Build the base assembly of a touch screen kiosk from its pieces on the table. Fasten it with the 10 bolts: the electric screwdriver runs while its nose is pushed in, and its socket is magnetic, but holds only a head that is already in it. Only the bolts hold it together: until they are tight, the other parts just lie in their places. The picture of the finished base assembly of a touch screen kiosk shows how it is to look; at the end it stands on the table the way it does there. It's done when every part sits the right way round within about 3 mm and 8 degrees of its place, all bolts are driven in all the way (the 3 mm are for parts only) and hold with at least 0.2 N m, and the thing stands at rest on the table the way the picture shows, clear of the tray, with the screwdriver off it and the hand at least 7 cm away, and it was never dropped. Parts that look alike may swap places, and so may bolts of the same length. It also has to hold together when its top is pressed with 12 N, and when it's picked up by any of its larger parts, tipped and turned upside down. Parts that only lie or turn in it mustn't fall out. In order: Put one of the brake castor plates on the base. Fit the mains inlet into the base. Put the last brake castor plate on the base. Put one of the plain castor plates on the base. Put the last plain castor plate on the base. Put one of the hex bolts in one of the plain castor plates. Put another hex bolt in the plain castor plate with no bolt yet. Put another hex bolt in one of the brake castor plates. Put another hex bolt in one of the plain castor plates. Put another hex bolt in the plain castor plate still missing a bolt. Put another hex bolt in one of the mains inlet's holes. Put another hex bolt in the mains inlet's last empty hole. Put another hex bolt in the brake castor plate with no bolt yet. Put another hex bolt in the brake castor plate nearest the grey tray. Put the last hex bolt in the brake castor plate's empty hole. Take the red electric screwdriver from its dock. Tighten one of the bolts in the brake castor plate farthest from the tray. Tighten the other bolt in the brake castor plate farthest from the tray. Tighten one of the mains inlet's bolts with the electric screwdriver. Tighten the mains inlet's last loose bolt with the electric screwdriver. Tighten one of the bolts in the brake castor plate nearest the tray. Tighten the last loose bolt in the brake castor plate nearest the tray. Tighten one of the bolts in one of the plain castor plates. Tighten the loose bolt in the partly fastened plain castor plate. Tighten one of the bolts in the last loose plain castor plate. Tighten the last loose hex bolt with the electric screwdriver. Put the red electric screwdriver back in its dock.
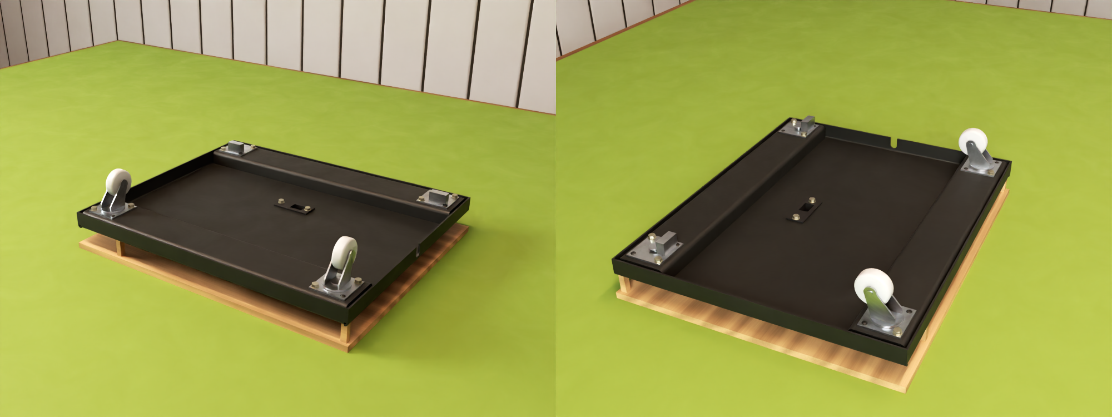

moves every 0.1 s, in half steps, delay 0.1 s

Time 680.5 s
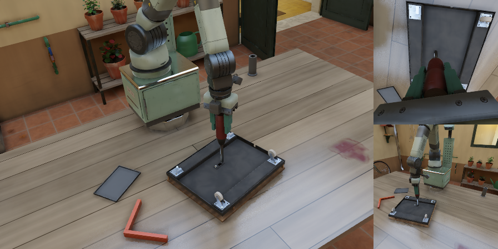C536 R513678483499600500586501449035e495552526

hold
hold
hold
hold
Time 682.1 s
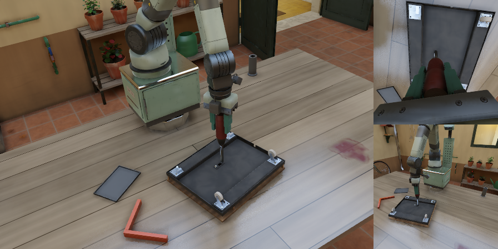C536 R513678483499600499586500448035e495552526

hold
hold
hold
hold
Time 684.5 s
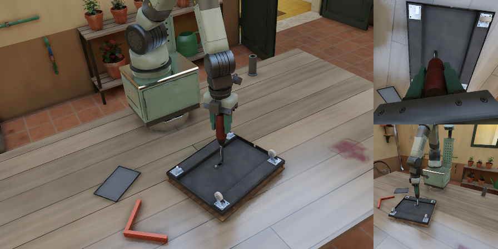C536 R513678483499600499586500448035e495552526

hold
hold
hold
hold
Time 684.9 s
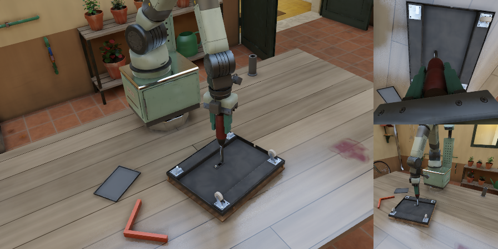C536 R513678483499600499586500448035e495552526

hold
R502504501
R502498501
R500486500
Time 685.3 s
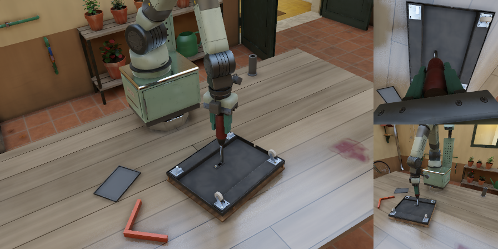C536 R513677483499600500586501449035e495552527

R498474499
R497468498
R497472498
R500482497
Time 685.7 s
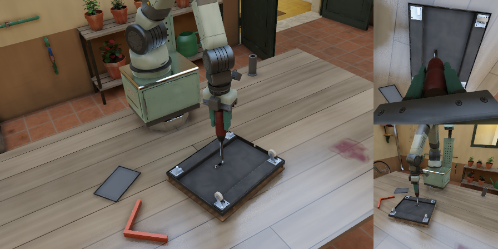C536 R513672483500600500586500449035e492549529

hold
hold
R500498500
hold
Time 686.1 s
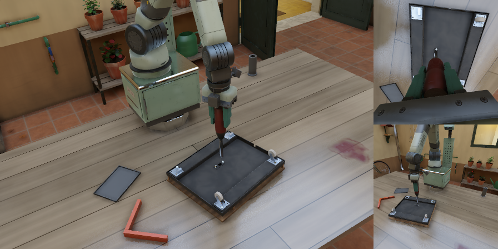C536 R513671482500600500586500449035e492549529

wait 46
R500500500
R500508503
R499516504
R499518504
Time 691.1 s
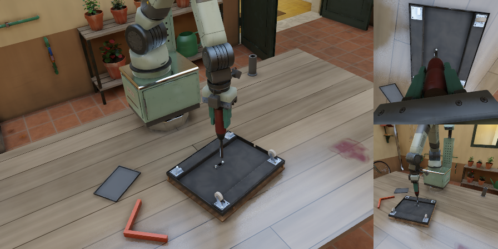C536 R513673483500600500586500449035e493550529

R500516503
R502510501
R499506502
R499504502
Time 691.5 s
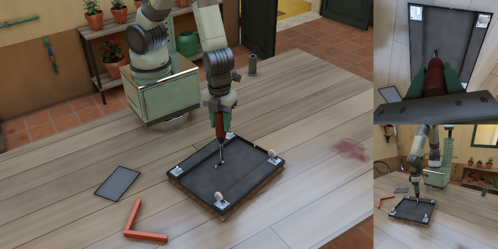C536 R513676483500600500586500449035e494551527

R500504500
R500502500
hold
R499502502
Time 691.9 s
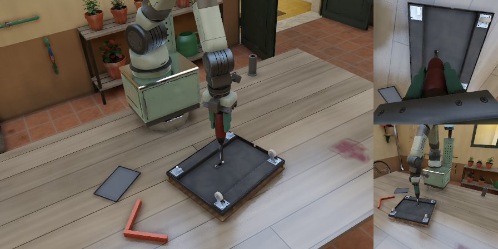C536 R513676483500600500586500449035e494551527

hold
R498500503
hold
R500498500
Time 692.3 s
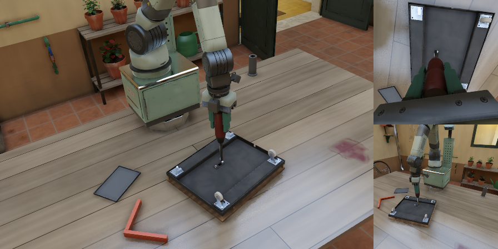C536 R512676484500600500586500449035e494551527

R501496498
R502494497
R504494495
R504496495
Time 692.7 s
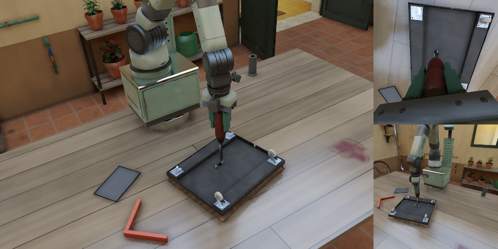C536 R513676483500600500586500449035e494551527

R502498497
hold
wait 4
R500500500
R500504500
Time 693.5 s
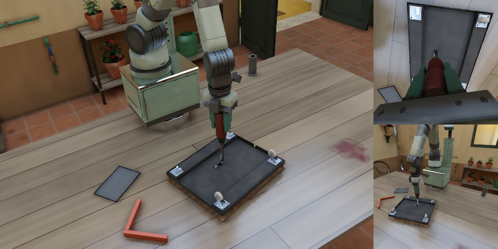C536 R513676483500600500586500449035e494551527

R498508499
R498508499
R499510502
hold
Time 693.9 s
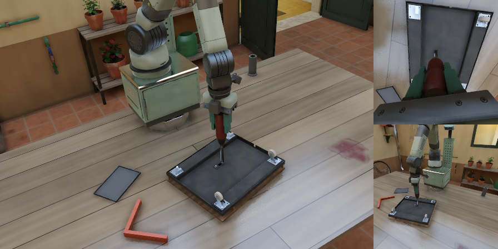C536 R513677482500600499586499449035e494552526

hold
R499506502
R499508502
hold
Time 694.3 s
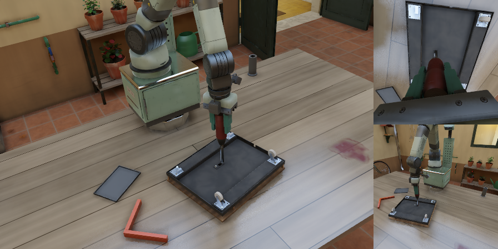C536 R513678482500600499586499449035e495552526

hold
R500508503
hold
hold
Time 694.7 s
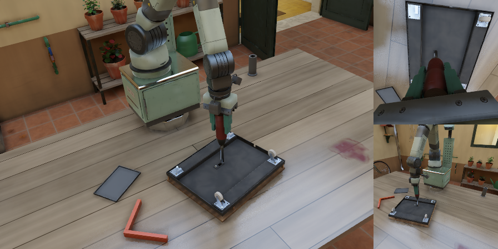C536 R513678482500600499586500449035e495552526

R498508503
hold
hold
hold
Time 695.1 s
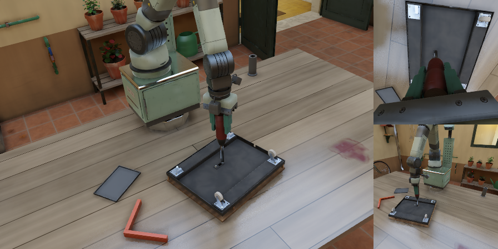C536 R513678482500600499586499449035e495552526

hold
hold
hold
R499510502
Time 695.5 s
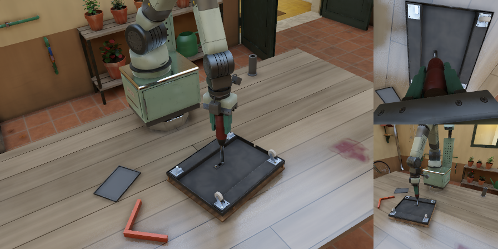C536 R513678482500600499586499449035e495552526

hold
hold
R499508504
hold
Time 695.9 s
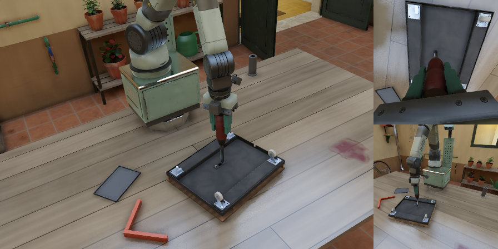C536 R513678482500600499586499449035e495552526

hold
hold
hold
hold
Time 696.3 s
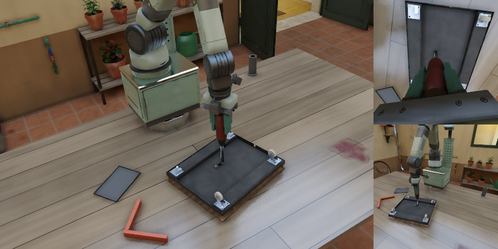C536 R513678482500600499586499449035e495552526

hold
hold
hold
R498510503
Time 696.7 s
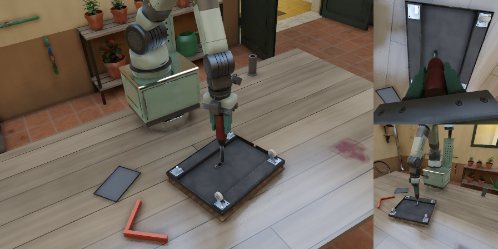C536 R513678482500600499586499449035e495552526

hold
hold
hold
hold
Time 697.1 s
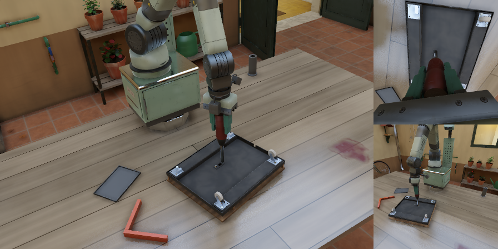C536 R513678482500600499586499449035e495552526

hold
hold
hold
hold
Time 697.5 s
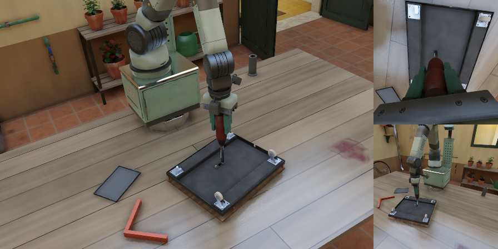C536 R513678482500600499586499449035e495552526

hold
hold
hold
hold
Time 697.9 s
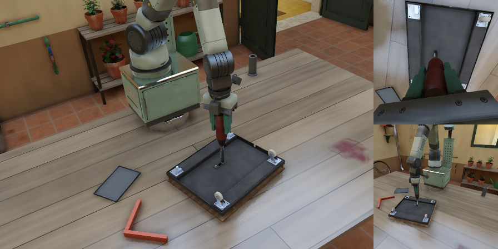C536 R513678482500600499586499449035e495552526

hold
hold
hold
hold
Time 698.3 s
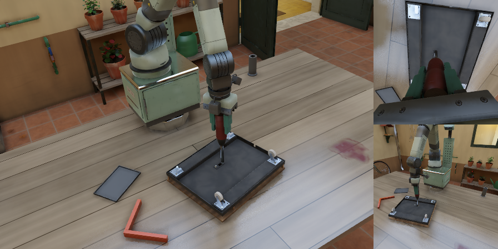C536 R513678482500600499586499449035e495552526

hold
hold
hold
hold
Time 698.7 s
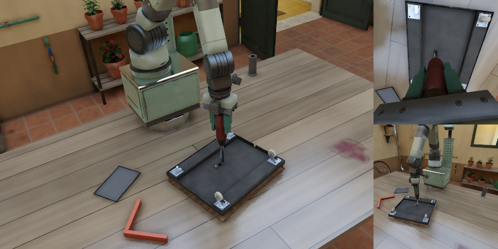C536 R513678482500600499586499449035e495552526

hold
hold
hold
hold
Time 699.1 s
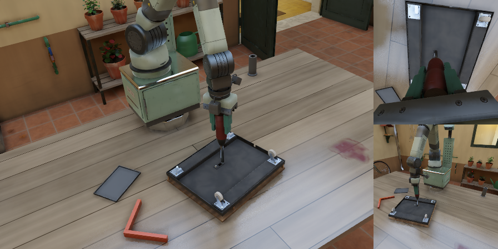C536 R513678482500600499586499449035e495552526

hold
hold
hold
hold
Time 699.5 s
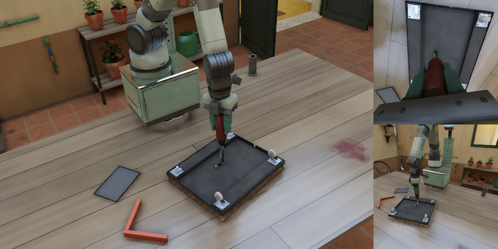C536 R513678482500600499586499449035e495552526

hold
R499504502
R499496502
R499484502
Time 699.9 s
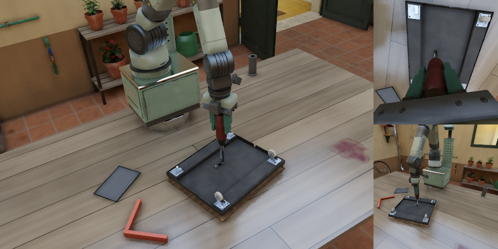C536 R513677482500600499586499449035e494552526

R497472500
R498468499
R496470499
R497480500
